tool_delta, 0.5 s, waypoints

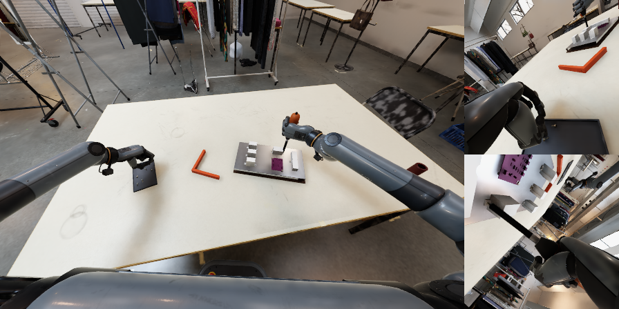R 244 426 543, 4 5 100, -100 4 3, 0, tips 38 58 105, 24 37 70, 6 37 69, -13 33 63. L -376 563 410, 20 98 7, -55 17 -82, 0, tips 17 -40 107, 24 -51 108, 6 -45 65, -13 -42 58. Base. Camera 601, 0 77 64, 100 0 0

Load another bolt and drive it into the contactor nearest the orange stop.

R506500502500500500500t499502499i500509486m502509488r500511491 L488501500500500500504t500508501i501490501m500501509r500502509 B500500500
